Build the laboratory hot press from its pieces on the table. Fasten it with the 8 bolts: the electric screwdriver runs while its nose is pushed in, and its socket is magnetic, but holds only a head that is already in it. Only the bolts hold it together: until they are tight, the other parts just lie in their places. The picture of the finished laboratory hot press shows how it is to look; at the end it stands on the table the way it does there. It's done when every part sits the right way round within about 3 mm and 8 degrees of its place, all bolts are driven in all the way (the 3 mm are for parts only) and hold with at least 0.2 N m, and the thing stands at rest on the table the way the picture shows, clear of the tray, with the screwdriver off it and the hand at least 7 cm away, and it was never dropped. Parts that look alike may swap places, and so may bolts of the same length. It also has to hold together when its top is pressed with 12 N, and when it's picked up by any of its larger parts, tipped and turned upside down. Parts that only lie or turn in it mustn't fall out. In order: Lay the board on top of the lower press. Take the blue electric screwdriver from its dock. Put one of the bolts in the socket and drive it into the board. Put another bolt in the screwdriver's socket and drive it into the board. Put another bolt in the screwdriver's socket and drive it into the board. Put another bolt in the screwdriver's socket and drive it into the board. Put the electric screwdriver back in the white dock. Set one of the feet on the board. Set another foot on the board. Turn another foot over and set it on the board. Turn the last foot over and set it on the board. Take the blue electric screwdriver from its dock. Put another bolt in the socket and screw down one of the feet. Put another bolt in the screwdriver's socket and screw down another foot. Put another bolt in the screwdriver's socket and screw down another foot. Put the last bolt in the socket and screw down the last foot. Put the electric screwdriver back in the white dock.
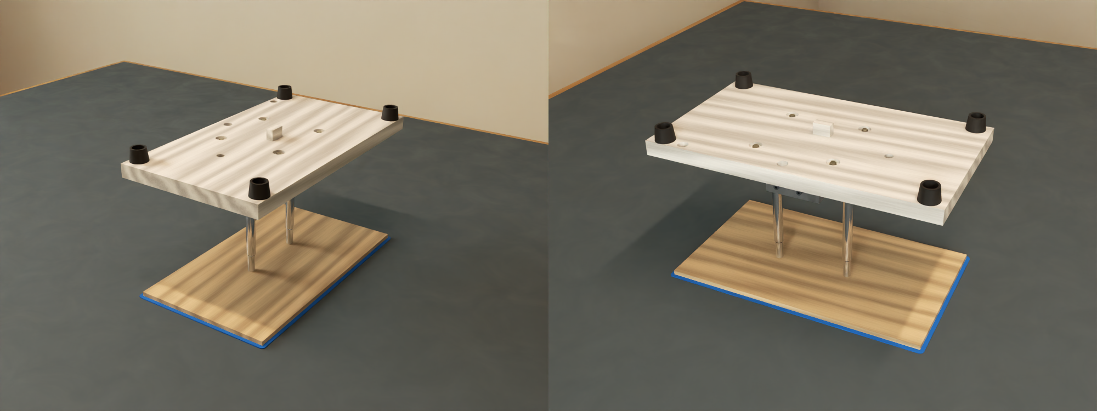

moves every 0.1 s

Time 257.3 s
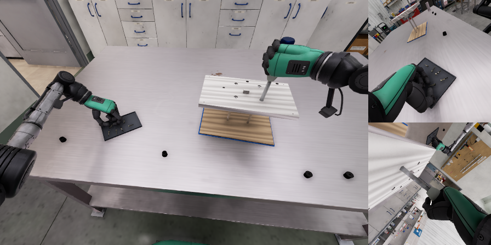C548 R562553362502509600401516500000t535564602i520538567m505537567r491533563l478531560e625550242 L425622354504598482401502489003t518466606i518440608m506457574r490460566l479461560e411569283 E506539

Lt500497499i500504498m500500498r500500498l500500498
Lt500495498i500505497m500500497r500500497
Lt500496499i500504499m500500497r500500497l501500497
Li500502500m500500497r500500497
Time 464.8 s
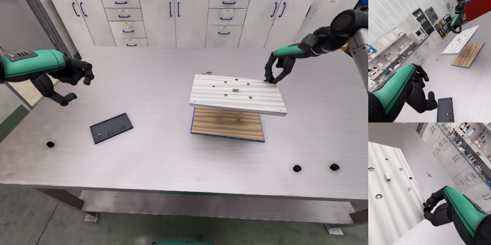C549 R580576369500600501455499589007t515536624i524557625m506559625r490543556l478542551e601562272 L442556327521594527442534426018t517476606i517430608m506456574r490460566l479461560e396579242 E503539

Rt500501500i500499500m500499500
Rt500499500i500501500m500501500
Rt500499500i500502500m500502500
Rt500498500i500503500m500503500
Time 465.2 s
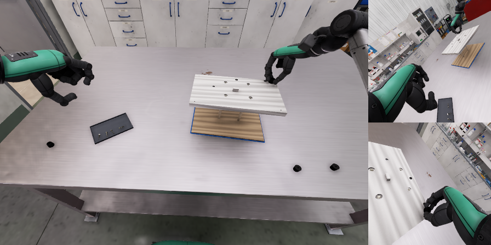C549 R580576369500600500455499589010t515534624i524558625m506560625r490543556l478542551e601562272 L442556327521594527442534426018t517476606i517430608m506456574r490460566l479461560e396579242 E503539

Rt500498500i500503500m500503500
Rt500494500i500508500m500506500r500499502l500499502
Rt500488500i500512500m500511500r500498506l500499504
Rt500487500i500513500m500511500r500497507l500499504
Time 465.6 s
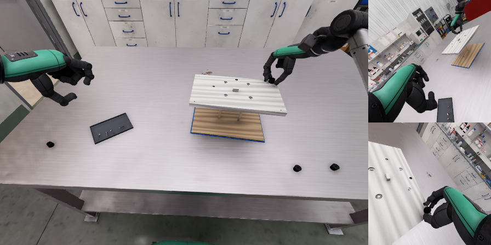C549 R580576369500600500455499589025t514527624i524567625m506568625r490542559l478541553e601562272 L442556327521594527442534426018t517476606i517430608m506456574r490460566l479461560e396579242 E503539

Ri500508500m500508500r500499506l500499505
Rr500500504
Rt501498500l501499503
Rl501499502
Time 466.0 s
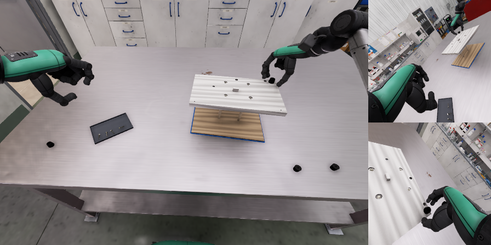C549 R580576369500600500455499589042t515519624i524575625m506576625r490541565l479540558e601562272 L442556327521594527442534426018t517476606i517430608m506456574r490460566l479461560e396579242 E503539

Rr500500501
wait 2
R500499499
hold
R500497500
R500494500
R500490500
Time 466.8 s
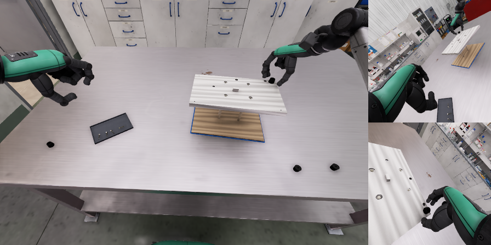C549 R580575369500600500455499589042t515518624i524575625m506576625r490541566l479539559e601562272 L442556327521594527442534426018t517476606i517430608m506456574r490460566l479461560e396579242 E503539

R500488500
R499485497
R498479489503499502500
R498474478506498503500
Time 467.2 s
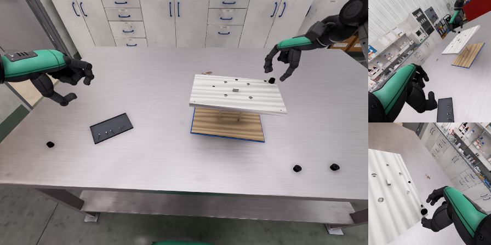C549 R580568367498600502454497589042t515518624i524575625m506576625r490541566l479539559e602560272 L442556327521594527442534426018t517476606i517430608m506456574r490460566l479461560e396579242 E503539

R498478464507498504500
R497484455507498505500
R496489450507497505500
R495492449507497505500
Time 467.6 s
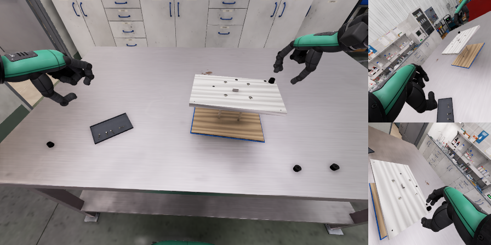C549 R578561350492599514452484586042t515518624i524575625m506576625r490541566l479539559e610567258 L442556327521594527442534426018t517476606i517430608m506456574r490460566l479461560e396579242 E503539

R495492450507497505500
R495492451507497505500
R495493455506497504500e501518462
R496494460505498504500
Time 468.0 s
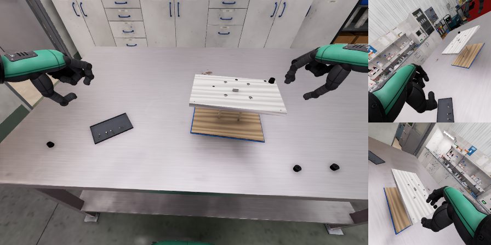C549 R576557330485596525450471582042t515518624i524575625m506576625r490541566l479539559e614574240 L442556327521594527442534426018t517476606i517430608m506456574r490460566l479461560e396579242 E503539

R497495468504498503500
R498497477503499502500
R499499489501499501500
R500500497
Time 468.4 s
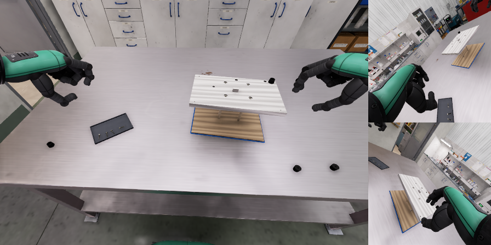C549 R575556320482594530450465580042t515518624i524575625m506576625r490541566l479539559e612579232 L442557327521594527442534426018t517476606i517430608m506456574r490460566l479461560e396579242 E503539

hold
hold
hold
hold
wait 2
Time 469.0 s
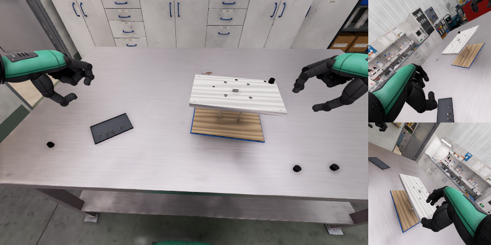C549 R575556320482594529450466579042t515518624i524575625m506576625r490541566l479539559e612579232 L442557327521594527442534426018t517476606i517430608m506456574r490460566l479461560e396579242 E503539

B498494500
B494484500
B490473501
B487465501
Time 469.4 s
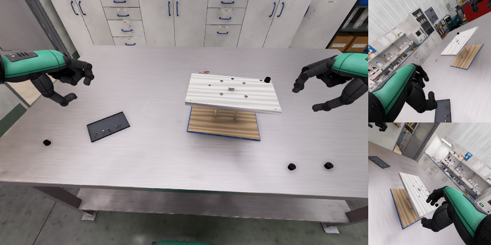C550 R571558319482594529449466579042t515518624i524575625m506576625r490541566l479539559e609581231 L438560326521594527442534426018t516476606i517430608m506456574r490460566l479461560e393581241 E503539

B486461500
B487464500
B490471500
B493482500
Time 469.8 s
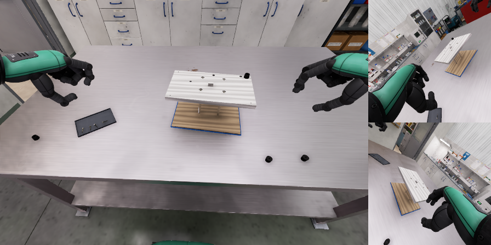C549 R572558320482594529450466580042t515518624i524575625m506576625r490541566l479539559e609581231 L439559328521594527441534427018t517476606i517430608m506456574r490460566l479461560e393581243 E503539

hold
hold
hold
hold
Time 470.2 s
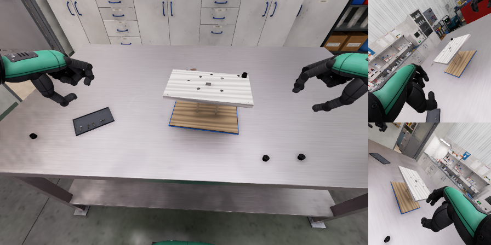C549 R572558321482594529450466580042t515518624i524575625m506576625r490541566l479539559e609581233 L439559329521594527442534426018t516476606i517430608m506456574r490460566l479461560e393581244 E503539

hold
hold
hold
hold
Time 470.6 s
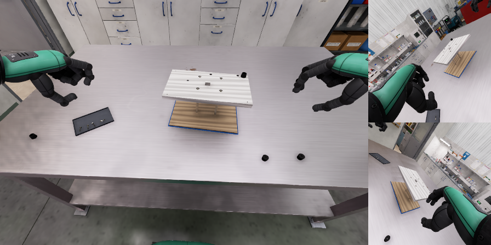C549 R572558321482594529450466580042t515518624i524575625m506576625r490541566l479539559e608581233 L439559328521594527442534426018t517476606i517430608m506456574r490460566l479461560e392581244 E503539

hold
hold
hold
hold
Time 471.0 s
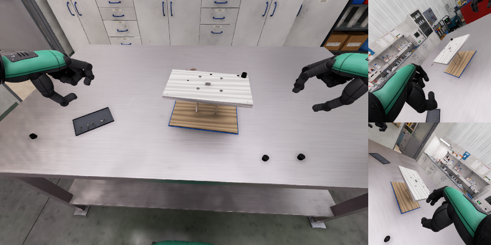C549 R572558321482594529450466580042t515518624i524575625m506576625r490541566l479539559e608581233 L439559328521594527442534426018t517476606i517430608m506456574r490460566l479461560e392581244 E503539

hold
E502500
E517500
E540500
E559500
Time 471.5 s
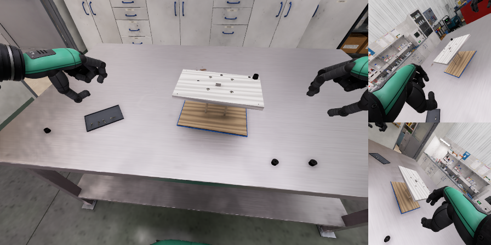C549 R576561317484594530454466582042t515518624i524575625m506576625r490541566l479539559e608583227 L444561331523594526438534430018t516476606i517430608m506456574r490460566l479461560e393583249 E508539

E558500
hold
hold
hold
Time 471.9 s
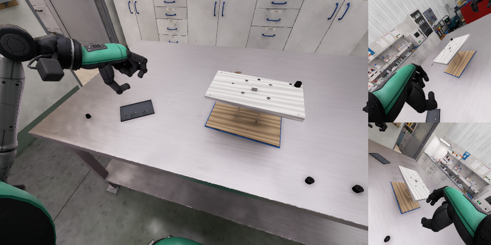C548 R595562300490594532471466590042t515518624i524575625m506576625r490541566l479539559e609584205 L468562340527594521425534443018t516476606i517430608m506456574r490460566l479461560e402584269 E518539

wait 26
Li500500501
Lt501502505i500496507m500500505
Lt501512514i501484515m499494525
Lt500525517i501472515m499469545
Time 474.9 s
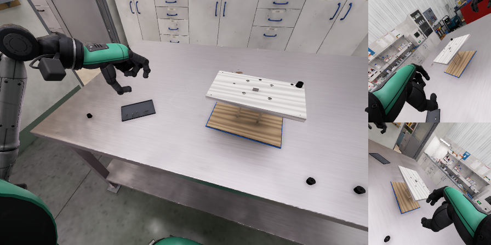C548 R595562299490594533472466590042t515518624i524575625m506576625r490541566l479539559e609584205 L468562340527594521425534443033t518484617i517418621m506454593r490460566l479461560e402584270 E518539

Lt500529511i505472508m497444542
Lt500522503i506486502m499451522
Lt498510499i505495500m503469504
Lt498505498i502498499m503487499
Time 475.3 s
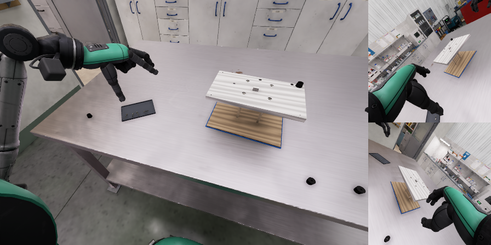C548 R595562299490594533472466590042t515518624i524575625m506576625r490541566l479539559e609584205 L468562340527594521425534443096t516510624i523397625m505397626r490460566l479461560e402584270 E518539

hold
hold
Lt500501500
hold
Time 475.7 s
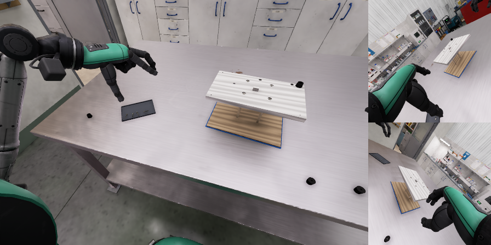C548 R595562299490594533472466590042t515518624i524575625m506576625r490541566l479539559e609584205 L468562340527594521425534443096t515512623i523399626m506394625r490460566l479461560e402584270 E518539

hold
hold
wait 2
L498501501t500497501i501500500m500503500
L489506505499500501500t500492501i501505499m500509500
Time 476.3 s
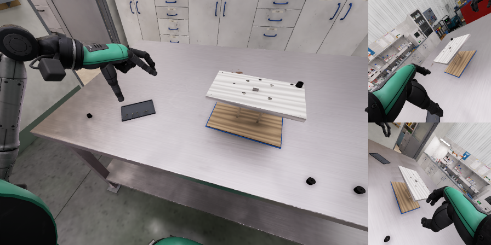C548 R595562299490594533472466590042t515518624i524575625m506576625r490541566l479539559e609584205 L468563340527594521425534443096t515511624i524400626m506396625r490460566l479461560e402584270 E518539

L478513509498499502500t500489501i500508499m500512500
L468519513497499503500t500488500i500508499m500512500
L463522516497499504500t499488500i500510500m500512500
L461523517497498504500t499488500i500513500m500512500
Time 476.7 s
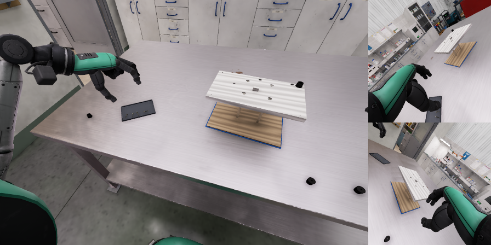C548 R595562299490594533472466590042t515518624i524575625m506576625r490541566l479539559e609584205 L454571346523596517424528441067t515495624i524413626m506412625r490460566l479461560e401585266 E518539

L460524517497498504500t500486500i500512500m500512500
L461524516497499505500t500488500i500511500m500512500
L461523516497499505500t500490500i500512500m500512500
L461523516497498504500t500491500i500505500m500505500
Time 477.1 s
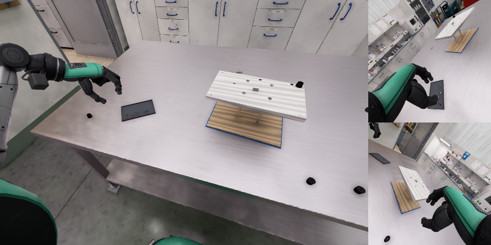C548 R595562299490594533472466590042t515518624i524575625m506576625r490541566l479539559e609584205 L437582353517598513424521438037t515480624i524429626m506427625r490460566l479461560e399584264 E518539

L461523516497498504500t500498500i500505500m500505500
L461523516497499505500t500497500i500502500
L462523516497499505500m500502500
L462523517497498504500t501493499i500504499m500503499r500500498l500500498
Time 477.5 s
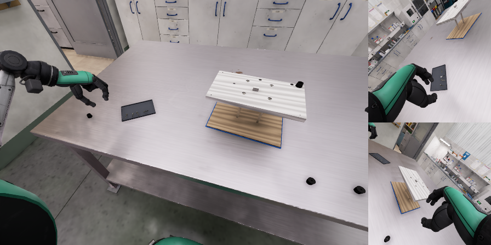C548 R595562299490594533472466590042t515518624i524575625m506576625r490541566l479539559e609585205 L420592360511599508424513436030t515476624i524431625m506431625r490460566l479461560e396580266 E518539

L462523517497498504500t501490498i499505499m500505499r500500497l501500497
L461523517497498505500t500500501i500499500m501500500r500500501l500500501
L461523516497499505500t499504501m500498501l500500502
L462523515498499504500r500500502
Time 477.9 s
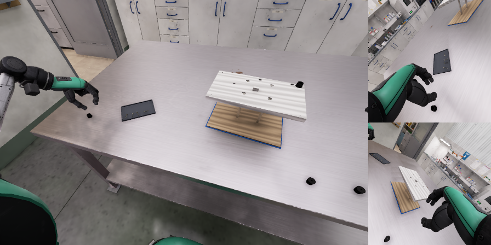C548 R595562299490594533472466590042t515518624i524575625m506576625r490541566l479539559e609585205 L403602367505600503425506434028t515474625i524432625m506431625r490460566l479461560e395575272 E518539

L464523515498498503500t500502500
L471522512498498503500
L479519509499499504500
L489516505499500503500
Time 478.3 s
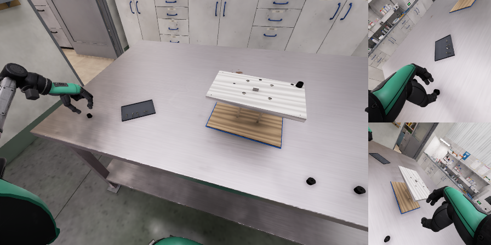C548 R595562299490594533472466590042t515518624i524575625m506576625r490541566l479539559e609584204 L393610371502600500426502433029t515475625i524431625m506431625r490460566l479461560e396571278 E518539

L496513503
L499508501
L500503500
hold
hold
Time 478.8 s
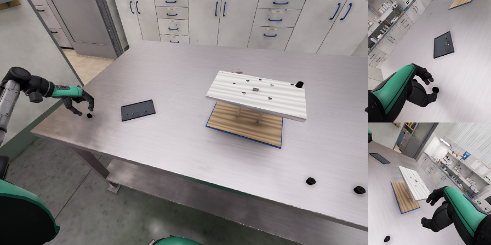C548 R595562299490594533472466590042t515518624i524575625m506576625r490541566l479539559e609584204 L391614372500600500426500433029t515475625i524431625m506431625r490460566l479461560e397571280 E518539

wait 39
L500500500
L499502501
L498505502
L497507502
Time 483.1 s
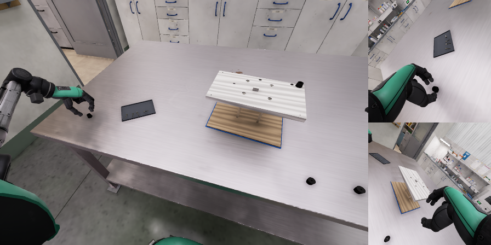C548 R595562299490594533472466590042t515518624i524575625m506576625r490541566l479539559e609584205 L391616372500600500426500433029t515475625i524431625m506431625r490460566l479461560e398571280 E518539

L498508502
L499510501
L500510500
L500508500
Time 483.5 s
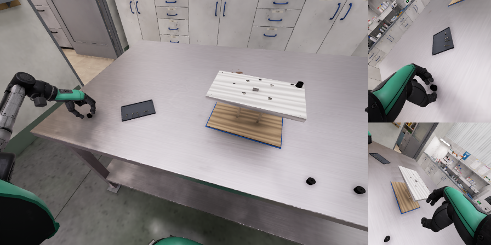C548 R595562299490594533472466590042t515518624i524575625m506576625r490541566l479539559e609584204 L390620373501600500426500433029t515475625i524431625m506431625r490460566l479461560e399571281 E518539

L500507500
L500505500
L500503500
L500502500
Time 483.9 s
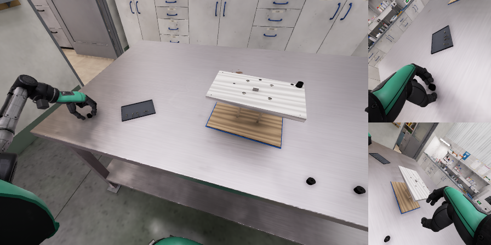C548 R595562299490594533472466590042t515518624i524575625m506576625r490541566l479539559e609584204 L390622373501600500426500433029t515475625i524431625m506431625r490460566l479461560e399572282 E518539

hold
hold
L500502500
L500501500
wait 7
Le505505501
hold
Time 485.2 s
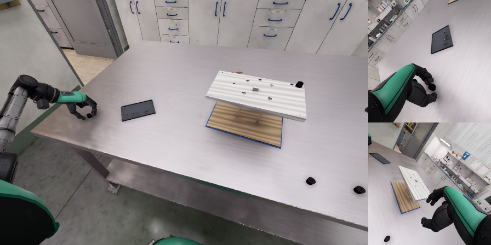C548 R595562299490594533472466590042t515518624i524575625m506576625r490541566l479539559e609585205 L390622373500600500426500433029t515475624i524431625m506431625r490460566l479461560e400573282 E518539

hold
Lt500498500m500501500
Li500502500m500502500
Lt500494499m500502499r500500499l500500499
Lt501490498i500504499m500504499r500500497l500500497
Lt501490498m500504499l501500497
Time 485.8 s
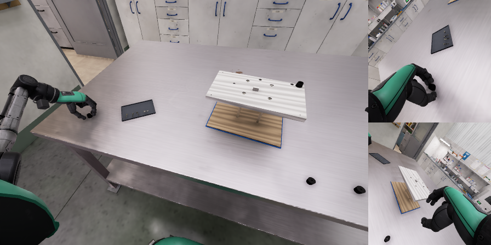C548 R595562299490594533472466590042t515518624i524575625m506576625r490541566l479539559e609584205 L390622373500600500426500433022t515470624i524434625m506434625r490460565l479461559e401573282 E518539

Li500503499r500500497l501499497
Lt500497499m500502499r500500497l501499498
Li500502500r500500497l500500498
Lt500498500m500502500r500500497l500500498
